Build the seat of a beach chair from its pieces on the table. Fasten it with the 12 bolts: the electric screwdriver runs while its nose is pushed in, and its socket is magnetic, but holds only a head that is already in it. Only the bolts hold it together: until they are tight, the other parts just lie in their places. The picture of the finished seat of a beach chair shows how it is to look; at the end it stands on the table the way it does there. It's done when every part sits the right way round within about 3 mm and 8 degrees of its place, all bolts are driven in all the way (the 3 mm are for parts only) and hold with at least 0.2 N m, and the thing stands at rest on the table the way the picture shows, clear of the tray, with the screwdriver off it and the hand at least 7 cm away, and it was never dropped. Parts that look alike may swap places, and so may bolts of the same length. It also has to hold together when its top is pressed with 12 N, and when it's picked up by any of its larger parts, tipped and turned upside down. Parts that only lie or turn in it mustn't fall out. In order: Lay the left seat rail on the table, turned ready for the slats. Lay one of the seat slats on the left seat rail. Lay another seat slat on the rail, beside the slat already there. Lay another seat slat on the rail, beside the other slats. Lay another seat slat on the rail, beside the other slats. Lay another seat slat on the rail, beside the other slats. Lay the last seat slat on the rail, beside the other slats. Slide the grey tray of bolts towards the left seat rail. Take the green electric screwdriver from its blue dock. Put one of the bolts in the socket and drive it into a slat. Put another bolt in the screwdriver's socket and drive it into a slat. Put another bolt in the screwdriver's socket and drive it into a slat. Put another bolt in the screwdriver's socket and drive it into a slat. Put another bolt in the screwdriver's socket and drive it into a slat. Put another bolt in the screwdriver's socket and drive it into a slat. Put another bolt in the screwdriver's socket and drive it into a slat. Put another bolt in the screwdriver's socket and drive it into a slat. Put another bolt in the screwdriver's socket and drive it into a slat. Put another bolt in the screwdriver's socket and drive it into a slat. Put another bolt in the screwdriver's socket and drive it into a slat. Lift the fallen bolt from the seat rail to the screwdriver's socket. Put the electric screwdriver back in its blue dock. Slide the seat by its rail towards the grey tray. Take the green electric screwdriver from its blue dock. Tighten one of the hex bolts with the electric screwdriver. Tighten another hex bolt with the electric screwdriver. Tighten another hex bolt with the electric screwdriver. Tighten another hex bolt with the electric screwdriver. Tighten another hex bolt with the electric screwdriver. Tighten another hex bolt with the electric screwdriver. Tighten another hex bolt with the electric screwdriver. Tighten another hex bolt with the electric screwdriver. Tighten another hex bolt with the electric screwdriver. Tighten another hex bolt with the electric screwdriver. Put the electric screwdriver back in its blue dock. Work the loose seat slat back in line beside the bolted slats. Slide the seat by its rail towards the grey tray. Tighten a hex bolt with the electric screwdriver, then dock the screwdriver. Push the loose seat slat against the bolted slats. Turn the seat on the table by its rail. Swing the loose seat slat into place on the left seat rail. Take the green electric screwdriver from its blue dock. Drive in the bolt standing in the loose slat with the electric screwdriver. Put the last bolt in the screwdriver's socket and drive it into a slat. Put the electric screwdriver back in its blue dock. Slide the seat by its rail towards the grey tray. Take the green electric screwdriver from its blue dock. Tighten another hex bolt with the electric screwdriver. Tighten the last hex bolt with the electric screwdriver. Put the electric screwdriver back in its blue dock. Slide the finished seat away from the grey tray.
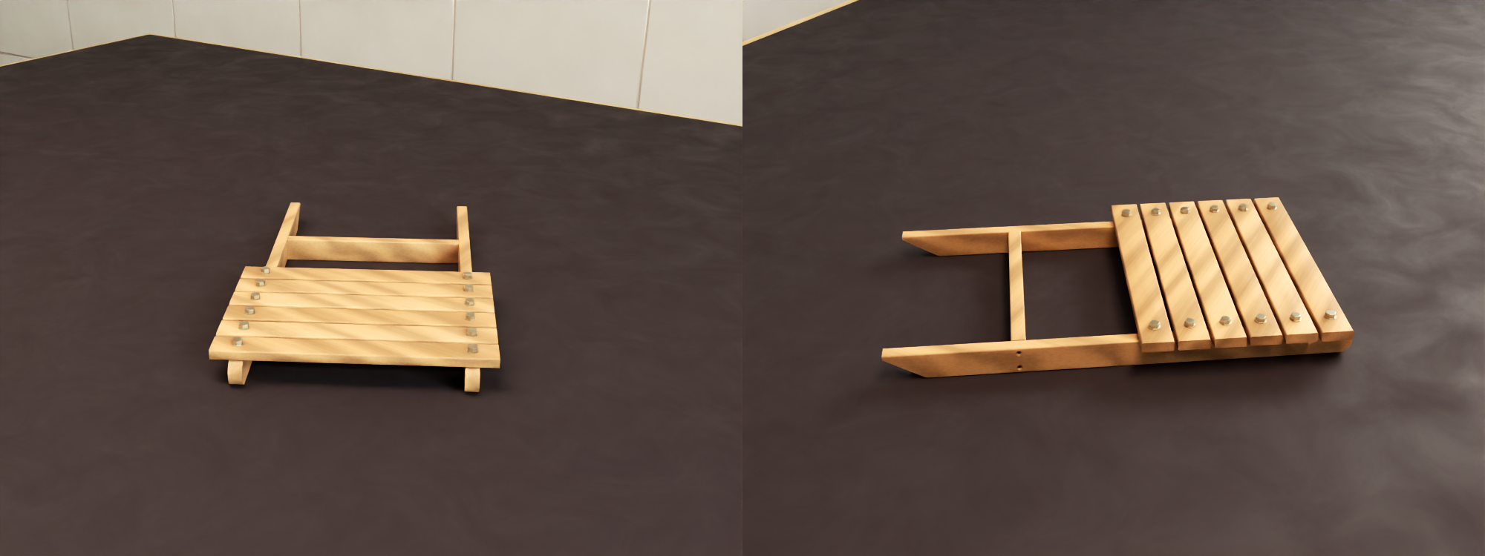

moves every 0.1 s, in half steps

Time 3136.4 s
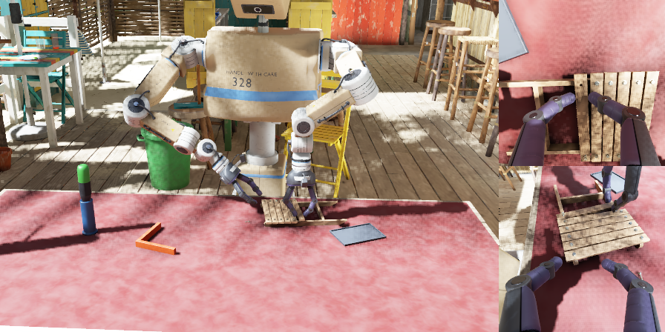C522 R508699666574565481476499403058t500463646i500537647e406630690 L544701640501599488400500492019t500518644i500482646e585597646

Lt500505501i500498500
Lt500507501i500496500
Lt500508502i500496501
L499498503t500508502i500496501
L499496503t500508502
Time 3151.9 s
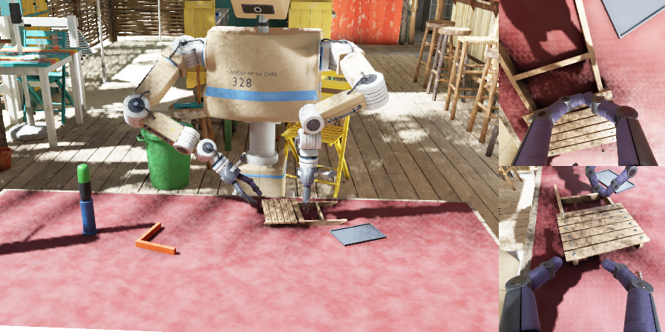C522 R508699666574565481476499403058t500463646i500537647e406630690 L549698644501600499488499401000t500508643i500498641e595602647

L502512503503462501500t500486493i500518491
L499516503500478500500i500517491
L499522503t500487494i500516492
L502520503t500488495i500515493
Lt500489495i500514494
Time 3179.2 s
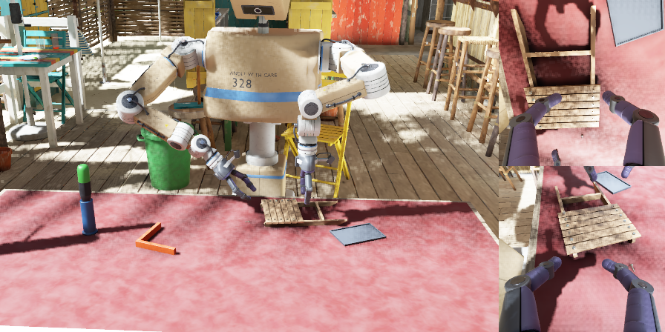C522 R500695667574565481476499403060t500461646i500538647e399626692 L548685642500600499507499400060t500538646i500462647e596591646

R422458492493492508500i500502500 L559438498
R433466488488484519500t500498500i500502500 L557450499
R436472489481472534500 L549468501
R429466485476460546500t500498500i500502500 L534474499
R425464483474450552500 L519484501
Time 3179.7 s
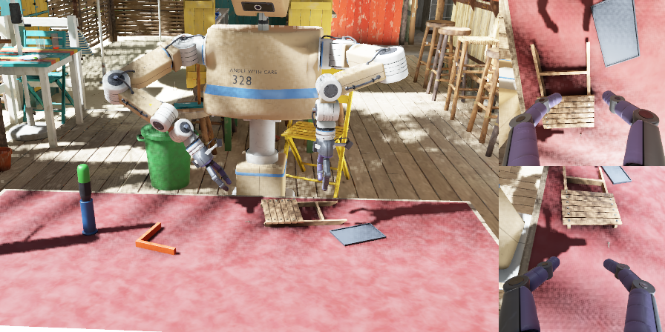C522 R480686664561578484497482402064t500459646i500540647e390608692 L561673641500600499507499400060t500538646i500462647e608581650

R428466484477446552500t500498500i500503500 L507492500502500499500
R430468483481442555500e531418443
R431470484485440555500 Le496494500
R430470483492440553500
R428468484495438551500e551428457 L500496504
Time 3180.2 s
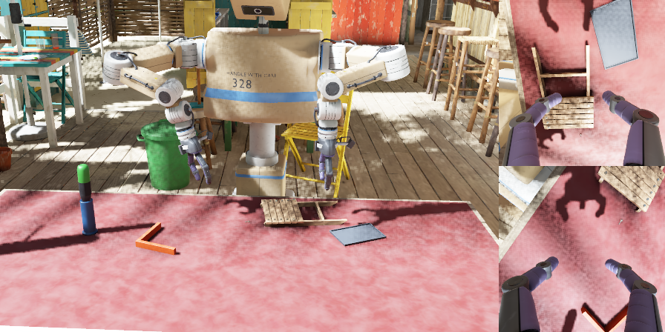C522 R463679660530595492549477416069t500457646i500543647e396590681 L562673641500600500507500400060t500538646i500462647e609580650

R433470483500446544500
R438474485502454536500
R449478488503468526500
R463482492503478517500
R480488498
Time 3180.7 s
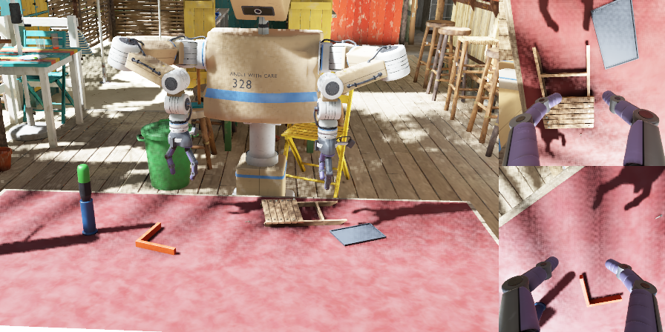C522 R446673655501600499582498443069t500457646i500543647e402579677 L562673641500600500507500400060t500538646i500462647e609580650

R493496500500496504500
hold
R501498502
hold
hold
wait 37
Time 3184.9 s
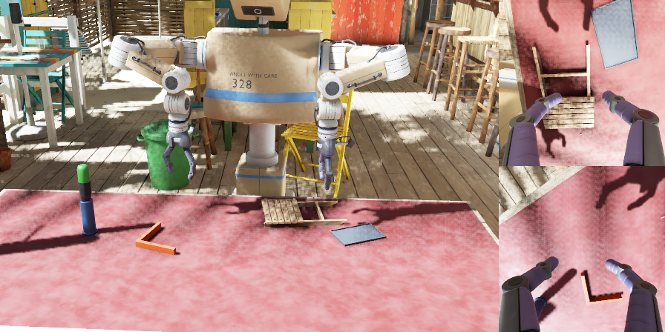C522 R445672655499600499583500445069t500457646i500543647e403578677 L562673641500600500507500400060t500538646i500462647e609580650

B500497501
B501487503
B501472505
L492496502 B502459508
B503448511
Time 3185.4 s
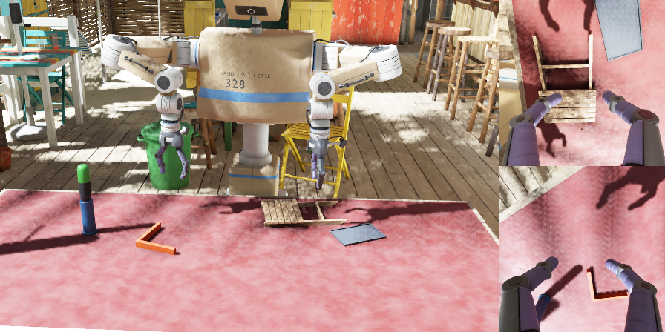C522 R436672655499600499584500446069t500457646i500543647e393578676 L553673642500600500509500400060t500538646i500462647e599580652

B504441512
B503438512
B503439512
B503444511
B503452510
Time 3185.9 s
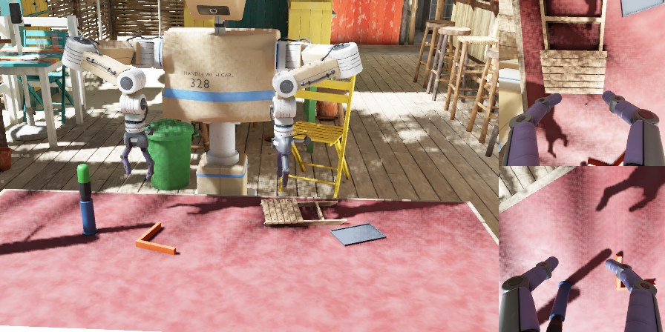C522 R408672654500600499586500450069t500457646i500543647e366578673 L526673646500600500513500401060t500538646i500462647e573580658

B502464507
B501479504
hold
hold
hold
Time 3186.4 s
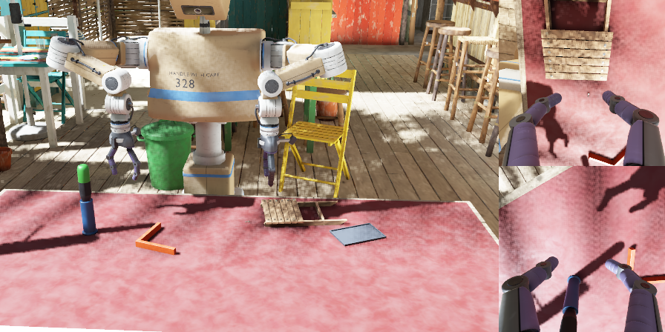C522 R400672653499600499587500451069t500457646i500543647e357578671 L518673647500600500514500401060t500538646i500462647e564580660

hold
hold
hold
hold
hold
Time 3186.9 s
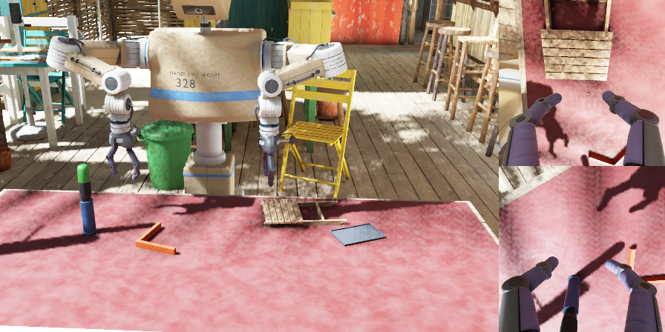C522 R400672653500600499587500451069t500457646i500543647e356578671 L517673647500600500514500401060t500538646i500462647e563580660

hold
hold
hold
hold
R498482501500502500500
R497456499500508500500
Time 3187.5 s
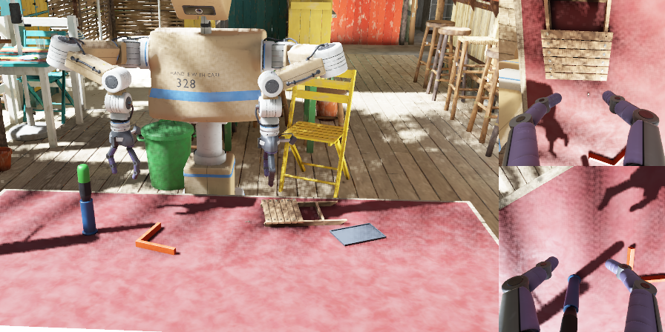C522 R399670653500600499587500450069t500457646i500543647e356577672 L517673647500600500514500401060t500538646i500462647e564580660

R494430494500514500500e499448514
R491412489500522500500e500430521
R485402481500528500500
R477404472500532500500e503432529
R462416455500536500500
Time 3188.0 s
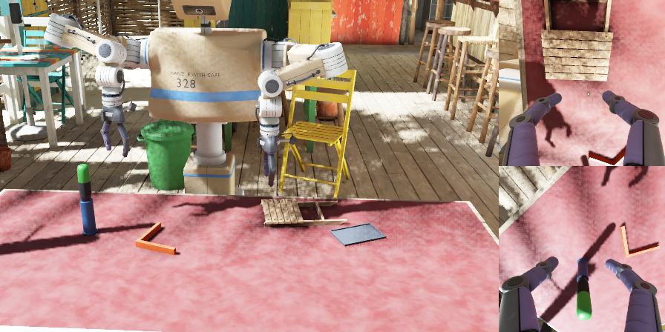C522 R395648647500600498573499431069t500457646i500543647e355561678 L517673647500600500514500401060t500538646i500462647e564580660

R451440438503536501500e512466509
R443466425503534501500e523480496
R440486419498532501500
R444498426498526501500
R453504442499520503500
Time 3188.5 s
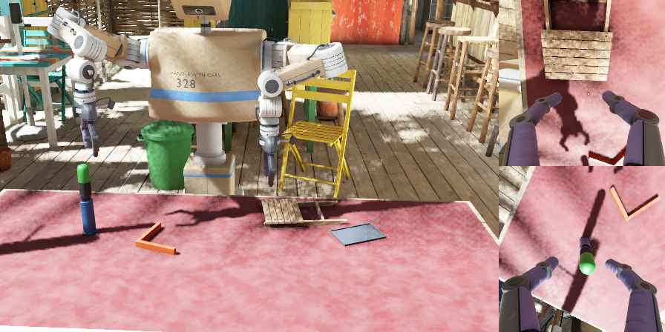C522 R381642628501600501551500414069t500457646i500543647e359557677 L517673647500600500514500401060t500538646i500462647e564580660

R463508457498514501500
R473514474497508502500
R484512488
hold
R500498500
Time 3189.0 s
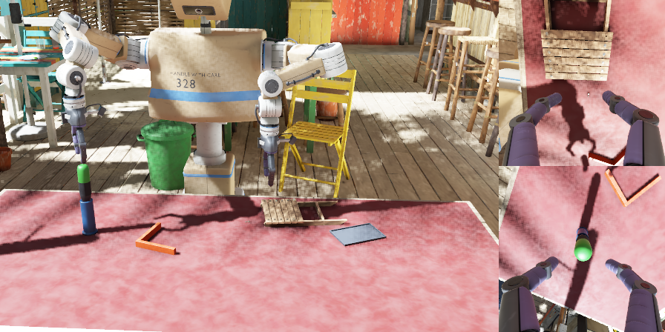C522 R376644623500600500546500411069t500457646i500543647e362560674 L517673647500600500514500401060t500538646i500462647e564580660

R501498502500500500500
hold
hold
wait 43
R502510503
R502534503
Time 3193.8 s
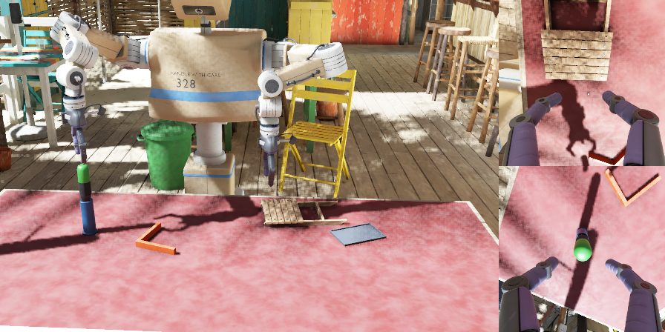C522 R376645622500600500546500411069t500457646i500543647e362561674 L517673647500600500514500401060t500538646i500462647e564580660

R503560505
R502576503
R502582503t500502500i500497500
R502576503t500509499i500487499
R502564503t500515497i500478496
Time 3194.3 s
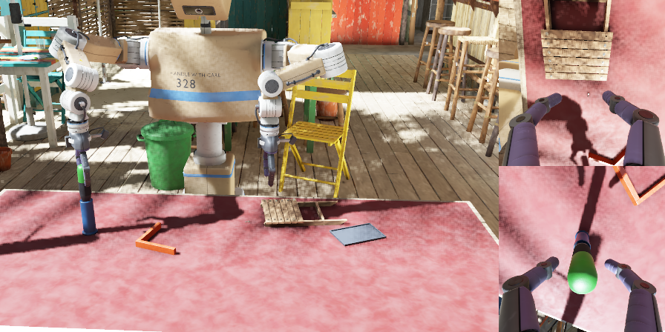C522 R376664623500600500546500411063t500460646i500540647e360573670 L517673647500600500514500401060t500538646i500462647e564580660

R499548503t500523495i500468492
R499530503t500521495i500472492
R499512503t500493502i500511503
Rt500489503i500516504
Rt500487503i500518504
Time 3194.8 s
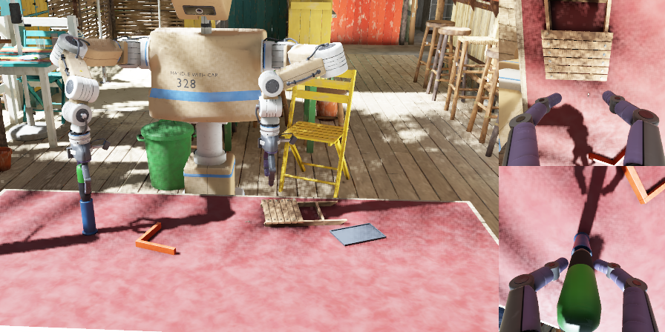C522 R376672623499600500546500411043t500469645i500528646e361577669 L518673647500600500514500401060t500538646i500462647e564580660

Rt500495501i500508501
Rt500501500i500501500
Rt500502500i500497500
R499498503t500502499i500497499
R498504501t500509498i500487497
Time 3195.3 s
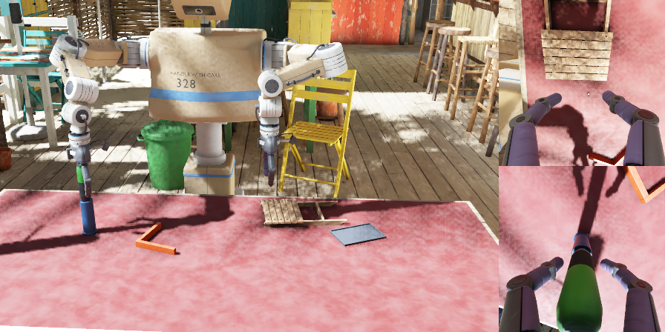C522 R376672622500600500546500411053t500465646i500535647e360577669 L517673647500600500514500401060t500538646i500462647e564580660

R497510502t500515497i500479495
R499512503t500521495i500470491
R499508503t500514497i500481495
R499506503t500495502i500508503
R499508503t500494503i500510504
